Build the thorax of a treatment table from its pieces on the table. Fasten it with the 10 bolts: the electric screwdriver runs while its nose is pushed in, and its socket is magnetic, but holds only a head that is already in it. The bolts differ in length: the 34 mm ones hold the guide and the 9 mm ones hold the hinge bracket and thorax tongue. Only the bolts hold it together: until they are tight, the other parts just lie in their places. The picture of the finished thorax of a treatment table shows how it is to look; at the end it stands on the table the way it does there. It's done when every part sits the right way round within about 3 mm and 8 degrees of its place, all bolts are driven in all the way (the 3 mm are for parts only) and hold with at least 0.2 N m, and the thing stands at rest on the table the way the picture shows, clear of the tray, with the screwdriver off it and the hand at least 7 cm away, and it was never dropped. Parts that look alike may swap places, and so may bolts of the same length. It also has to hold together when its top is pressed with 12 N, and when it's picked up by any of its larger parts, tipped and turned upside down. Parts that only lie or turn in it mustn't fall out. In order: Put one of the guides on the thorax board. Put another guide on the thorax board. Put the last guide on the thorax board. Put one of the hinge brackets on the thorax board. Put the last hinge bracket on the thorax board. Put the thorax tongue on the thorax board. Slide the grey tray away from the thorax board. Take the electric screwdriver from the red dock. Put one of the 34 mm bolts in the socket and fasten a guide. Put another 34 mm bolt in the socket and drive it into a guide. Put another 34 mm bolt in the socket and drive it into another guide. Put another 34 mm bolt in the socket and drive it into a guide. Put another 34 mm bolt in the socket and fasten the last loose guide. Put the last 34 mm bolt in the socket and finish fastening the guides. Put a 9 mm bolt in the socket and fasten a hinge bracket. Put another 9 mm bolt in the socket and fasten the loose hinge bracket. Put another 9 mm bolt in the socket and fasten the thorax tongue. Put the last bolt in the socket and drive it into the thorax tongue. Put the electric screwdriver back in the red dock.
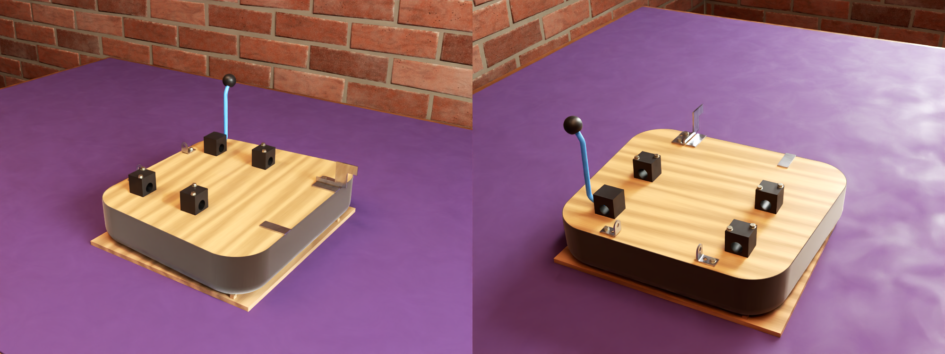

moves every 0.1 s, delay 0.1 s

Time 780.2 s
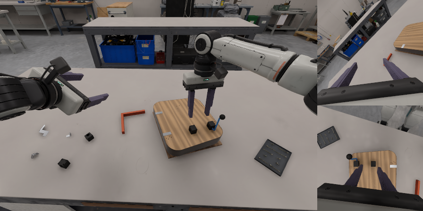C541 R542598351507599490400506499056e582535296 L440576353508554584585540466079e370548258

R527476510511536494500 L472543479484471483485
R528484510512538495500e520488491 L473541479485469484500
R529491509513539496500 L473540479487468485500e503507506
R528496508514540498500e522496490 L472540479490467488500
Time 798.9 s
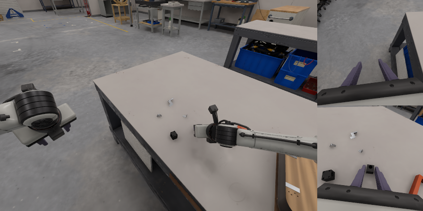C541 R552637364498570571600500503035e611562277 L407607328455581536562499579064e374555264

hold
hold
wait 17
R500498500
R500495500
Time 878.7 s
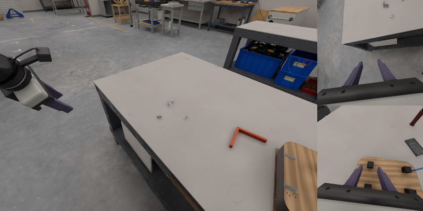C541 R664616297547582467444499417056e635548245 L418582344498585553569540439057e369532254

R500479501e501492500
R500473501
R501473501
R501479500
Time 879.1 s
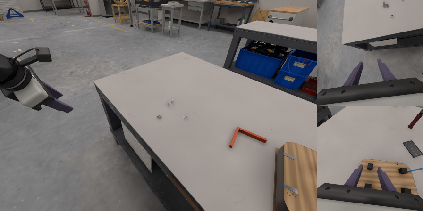C541 R664607298547582468444500417056e635545245 L418582344498585553569540439057e369532254

R500486500
R500493500
R500498500
hold
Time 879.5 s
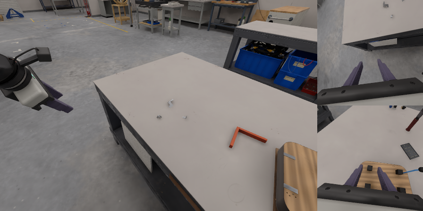C541 R664601298547582467444499417056e635544245 L418582344498585553569540439057e369532254

hold
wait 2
R499500501 L499500499 B500500505
R495500509500498500500 L493500495500498500500 B500500519
R487500523500496500500 L481500489500496500500 B500500537
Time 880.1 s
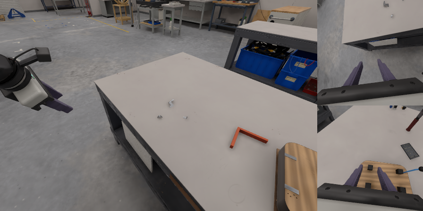C541 R663602299548582468445499417056e634544246 L417582343497585553569540440057e368532253

R480499533500494499500 L472500483500494500500 B500500550
R481499531499494499500 L475501483500494500500 B500500552
R490499516 L488500490 B500500543
R503500496501501500500 L504500502500501500500 B500500527
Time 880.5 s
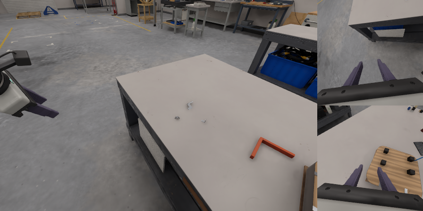C541 R656601311550581470451499413056e631546256 L408582337493585553573540445057e366535244

R516501477501504500500 L519500513500504500500
R521501467500506501500 L527500517500505500500
R517501471500505501500 L524499515500505500500
R509500484 L513500508
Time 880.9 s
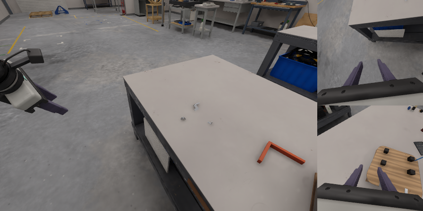C541 R663602299548582467445499417056e634545246 L417582343497585553570540440057e368533253

R502499494500501500500 L504501503500501500500
hold
R501500499 L501500501
hold
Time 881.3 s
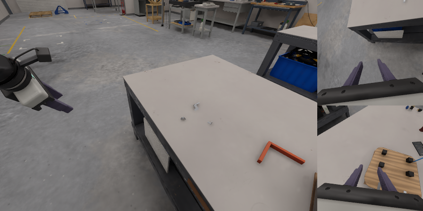C541 R664601298547582467444499417056e635545245 L418582344497585553569540440057e369533254

hold
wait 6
R499500501
R496501504501500501500
R491504508503500503500
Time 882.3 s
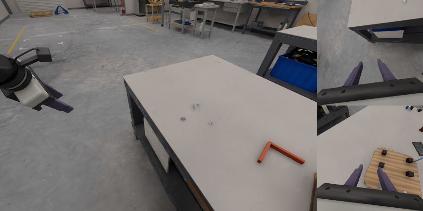C541 R663601298547582467444499417056e635545245 L418582344497585553569540440057e369533254

R480508516505500506500
R470512524507501509500
R463515529508501510500
R460516531509501511500
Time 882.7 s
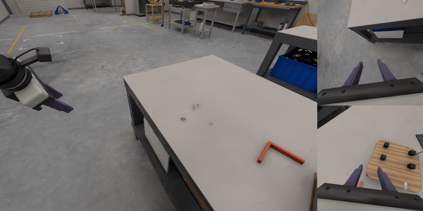C541 R653606306538589474443500418056e633547250 L418582344497585553569540440057e369533254

R459516533509501512500
R458515534509501512507
R458515534509500512500
R458515534509500512500e493505513
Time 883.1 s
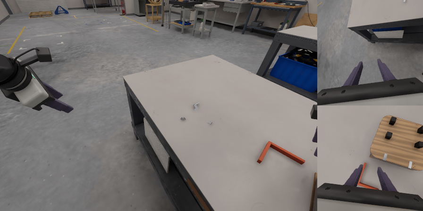C541 R635612321521597486442501419056e630550257 L418582344497585553569540440057e369533254

R459515534510501512500
R459514534510501512500
R459512535509501512500
R459512536509501512500
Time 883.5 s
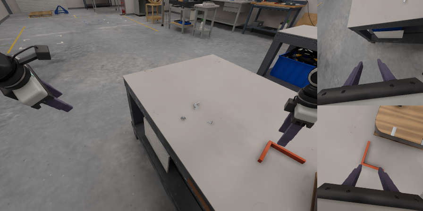C541 R616618336503600500441502419063e625552263 L418581344497585553569540440057e369532254

R458512535509501512500
R458513533509501512500
R459513534510501512500
R460513536510501512500e485511513
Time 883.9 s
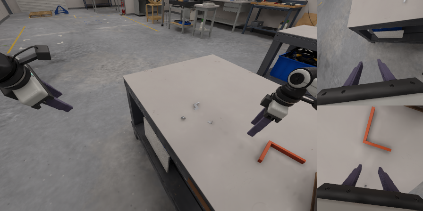C541 R597623352485598513439501421063e619558270 L418581344497585553569540440057e369532254

R460513536509501512500
R461512535509501511500
R464512530509501510500
R470509524507500509500
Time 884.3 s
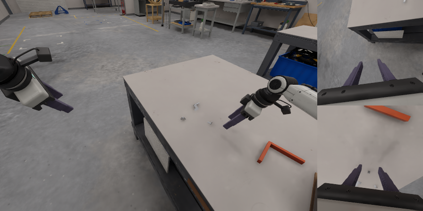C541 R579630367468591525438500422063e611565276 L418582344497585553569540440057e369533254

R481506515505500506500
R491503508503500503500
R497501503
hold
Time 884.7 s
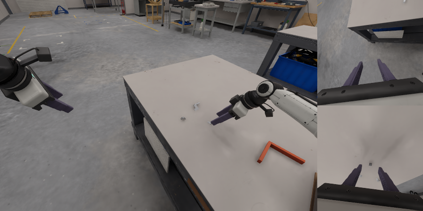C541 R572632373461587531438500422063e607567278 L418582344497585553569540440057e369533254

hold
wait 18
R500500500500500500495
R500501500
R499502500500501500475
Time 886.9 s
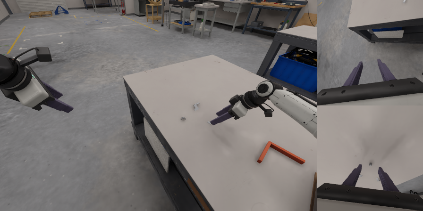C541 R572632373461587531438500422063e607567278 L418582344497585553569540440057e369533254

R498505501
R498508502500501500460
R496510502500501500479
R495511502
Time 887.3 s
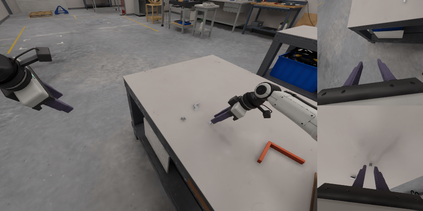C541 R571635374461587531437500423019e606569279 L418582344497585553569540440057e369533254

R496511503
R497510503
R497508503
R499506502
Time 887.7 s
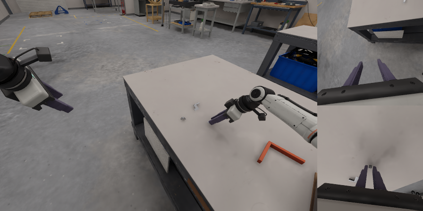C541 R569639375461587531437500423019e603570280 L418582344497585553569540440057e369533254

R499503501
hold
hold
R500500500500500500481
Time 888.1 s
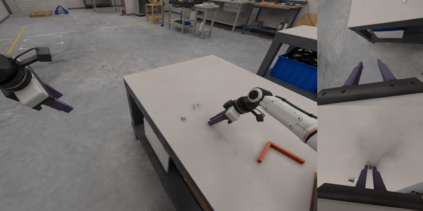C541 R569640376462587532437500423019e602571280 L418582344497585553569540440057e369533254

hold
hold
hold
hold
hold
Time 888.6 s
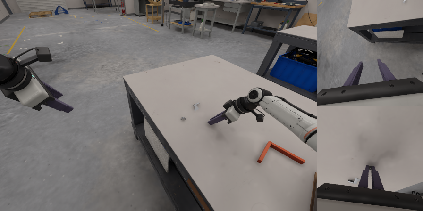C541 R569640376461587532436500423011e602571280 L418582344497585553569540440057e369533254

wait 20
R500497500
R500491499
R502482498
R504476494500498499500
R509471485500495498500e520485490
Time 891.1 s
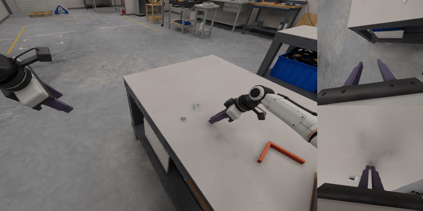C541 R569635375462587532437500423011e606568279 L418582344497585553569540440057e369533254

R514468476499493498500
R520470469499491498500
R523475466498489498500
R524481464498488498500
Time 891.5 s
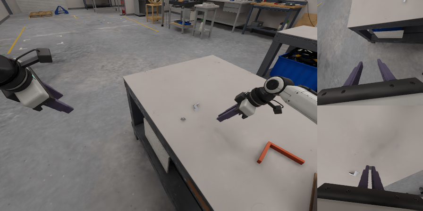C541 R577622364462588527446503416011e617563270 L418582344497585553569540440057e369533254

R525487462498488497500
R527493459498487497500
R529497457498487498500
R529500457498487498500
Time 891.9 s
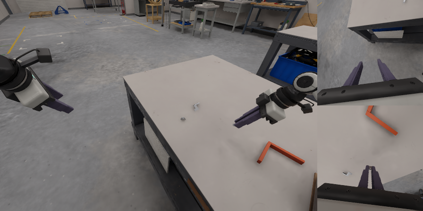C541 R588617346462591518463503407011e627559258 L418582344497585553569540440057e369533254

R529502458498486498500
R530500459498486498500
R530499458498486499500
R529500457498487499500
